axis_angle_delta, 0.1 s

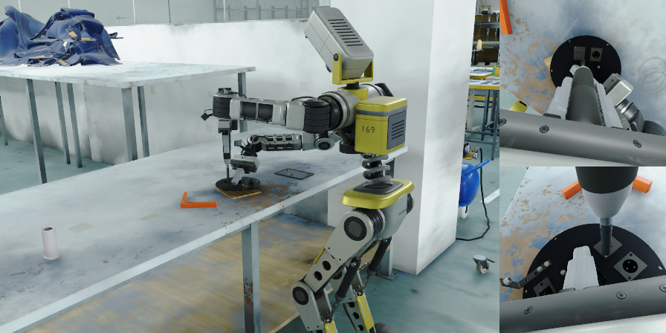R 501 98 43, -15 81 -57, 98 18 0, 0. L 529 104 176, 0 0 -100, 53 -85 0, 30. Base. Camera -794 1528 649, 62 -73 -27, -77 -64 -3

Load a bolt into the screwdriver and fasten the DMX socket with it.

right position: 0.0 -0.1 -0.2; rotation: -0.93 0.31 -0.19 0.3
left position: -0.1 0.1 0.1; rotation: -0.81 0.58 0.10 0.6; gripper: 2.0
base: 0.0 0.0 0.0
